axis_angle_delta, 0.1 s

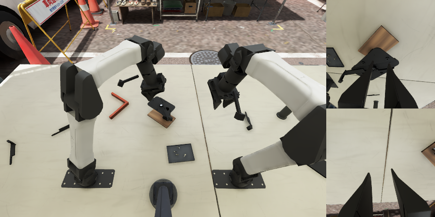R 303 -236 162, 25 7 -97, -24 97 1, 40. L 383 65 135, -5 -28 -96, 99 -13 -1, 27. Camera -85 0 639, 62 0 -78, 0 -100 0

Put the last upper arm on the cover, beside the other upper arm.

right rotation: 0.23 0.62 0.75 0.1
left position: 2.6 3.6 -0.6; rotation: 0.06 0.06 1.00 9.2; gripper: 2.7
